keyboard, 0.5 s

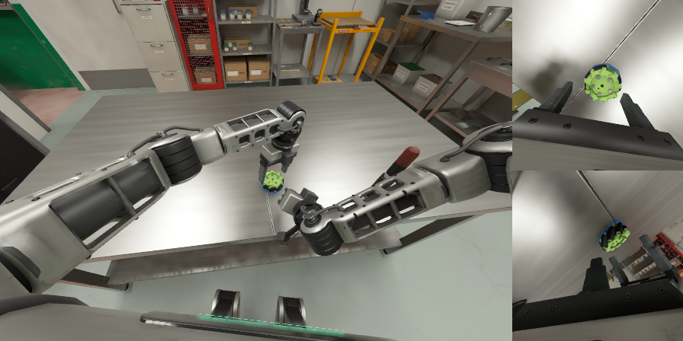R 112 448 283, -5 60 80, -88 -40 25, 0. L 58 449 363, -13 99 -9, 82 16 55, 88. Base. Head 5 50. Camera 516, 0 77 64, 100 0 0

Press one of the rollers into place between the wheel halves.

L> d5 f18 w1 e7 j1
